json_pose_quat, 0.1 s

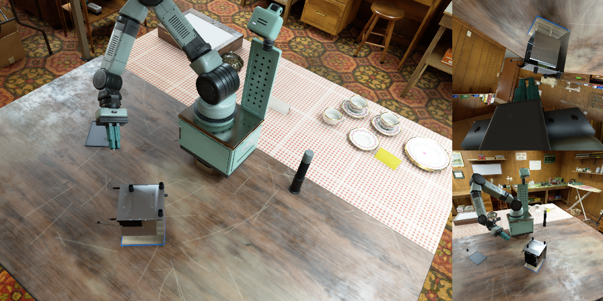R 362 -172 253, 55 66 -52, -84 42 -35, 6. Camera 862 542 1198, -58 -33 -75, -59 80 10
{"arm": {"position": [0.362, -0.172, 0.253], "rotation": [0.478, -0.528, 0.693, 0.110], "gripper": 0.006}}

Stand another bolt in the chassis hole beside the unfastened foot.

{"arm": {"position": [0.374, -0.122, 0.252], "rotation": [0.526, -0.496, 0.670, 0.169], "gripper": 0.000}}
